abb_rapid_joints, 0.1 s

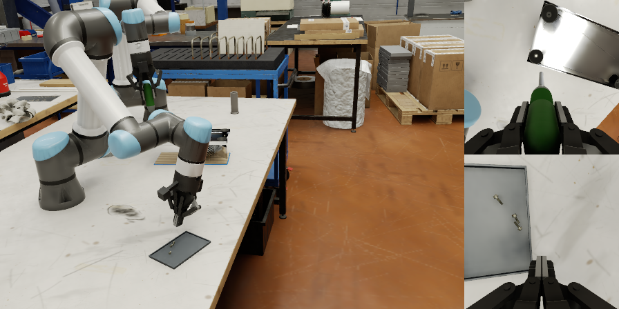R joints -26 20 111 119 101 -89, 540 -557 58, -26 -9 -96, -88 44 19, 0. L joints 55 6 92 103 94 -8, 275 -101 300, 10 -4 -99, 89 46 7, 30. Camera 982 -1584 703, -24 89 -38, 97 24 -4
T_ROB_R: MoveAbsJ [-25.9,19.6,111.0,119.4,101.3,-89.3], vmax, fine, tool0;
T_ROB_R: g_MoveTo 0.0;
T_ROB_L: MoveAbsJ [55.4,5.9,92.2,102.9,93.6,-7.7], vmax, fine, tool0;
T_ROB_L: g_MoveTo 30.3;

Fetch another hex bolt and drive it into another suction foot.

T_ROB_R: MoveAbsJ [-26.5,19.2,111.5,120.5,100.8,-92.1], vmax, fine, tool0;
T_ROB_L: MoveAbsJ [55.4,5.8,92.2,102.8,93.6,-7.7], vmax, fine, tool0;
T_ROB_L: g_MoveTo 0.0;
